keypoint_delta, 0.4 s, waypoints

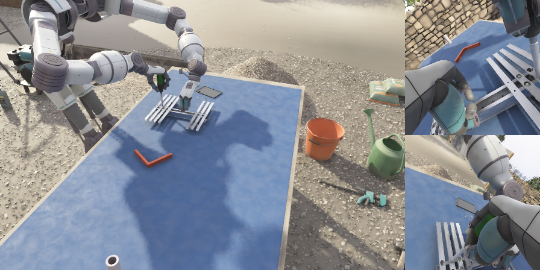R -222 811 1552, 17 98 12, 78 -21 60, 20, tips 21 36 153, 34 76 155, 9 77 154. L -82 923 1491, -4 99 -13, 30 13 95, 0, tips 24 -44 133, 27 -72 136, 9 -54 93. Base. Camera 968, 1 59 81, 100 -2 0

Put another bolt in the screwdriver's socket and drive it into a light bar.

R500505500511497509488503491t503527491i497486495m499488494 L500500500t500500500i500500500m500500500 B500500500
